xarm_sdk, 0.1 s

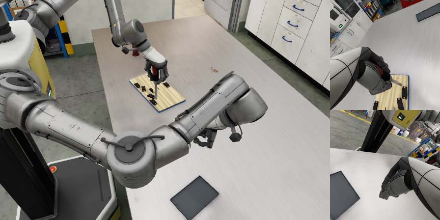R 606 -381 154, 0 0 -100, -71 71 0, 0, tips 19 47 122, 20 56 123, 7 48 69, -11 46 62. L 561 24 158, -1 4 -100, -77 64 3, 20, tips 15 -30 134, 26 -65 134, 7 -66 135, -11 -47 60. Base. Camera 327 -848 794, 22 70 -67, 95 -30 0
right.set_servo_cartesian([605.8, -381.4, 153.6, -180.0, 0.2, -135.1])
right.set_gripper_position(0)
right.move_thumb(19.0, 46.7, 121.8)
right.move_index(19.8, 55.9, 123.3)
right.move_middle(7.2, 48.3, 69.3)
right.move_ring(-11.5, 45.5, 61.8)
left.set_servo_cartesian([561.3, 24.1, 157.9, 178.0, 1.3, -129.8])
left.set_gripper_position(160)
left.move_thumb(15.2, -29.9, 133.7)
left.move_index(26.4, -65.2, 134.4)
left.move_middle(7.2, -66.2, 134.7)
left.move_ring(-11.0, -46.9, 60.2)
base.move(0.0, 0.0, 0.0)

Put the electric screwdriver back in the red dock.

right.set_servo_cartesian([605.7, -381.5, 153.6, -180.0, 0.2, -135.1])
right.move_thumb(19.7, 50.0, 120.6)
right.move_index(21.0, 52.1, 121.1)
right.move_middle(7.1, 48.1, 70.0)
right.move_ring(-11.5, 45.5, 61.7)
left.set_servo_cartesian([571.0, 42.6, 176.1, 178.0, 1.4, -125.1])
left.set_gripper_position(40)
left.move_thumb(9.2, -60.9, 121.7)
left.move_index(23.1, -52.2, 129.6)
left.move_middle(6.6, -54.0, 129.6)
left.move_ring(-11.0, -47.0, 60.2)
